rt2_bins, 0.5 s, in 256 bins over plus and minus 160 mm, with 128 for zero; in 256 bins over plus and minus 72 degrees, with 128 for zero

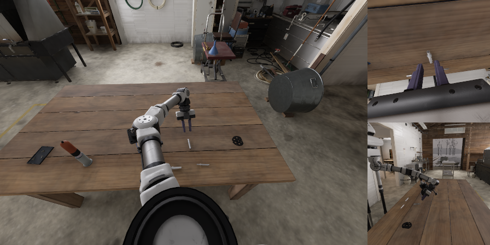R 763 -52 833, -58 -9 -81, 15 -99 0, 26. Base. Camera 248 -4 1479, 67 -3 -75, -5 -100 0

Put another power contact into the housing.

0 125 127 116 127 128 127 195 128 128 128
